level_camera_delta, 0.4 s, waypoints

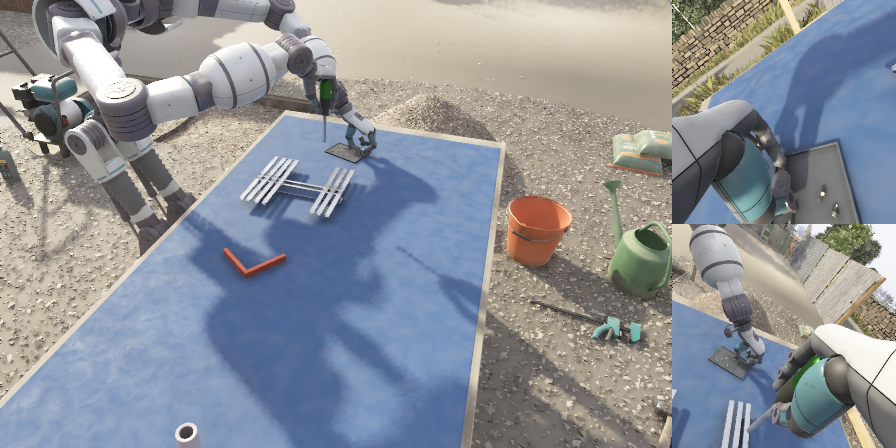R -30 640 1487, 12 99 12, 60 -17 79, 17, tips 23 40 153, 33 75 154, 8 80 155. L 114 961 1789, 3 100 -1, -95 4 32, 0, tips 24 -44 133, 27 -73 135, 9 -54 93. Base. Camera 968, 1 59 81, 100 -2 0

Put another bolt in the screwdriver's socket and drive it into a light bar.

R500500500500500500485t499525491i499494498m500481490 L500504501500501500500t500500500i500501500m500500500 B500500500
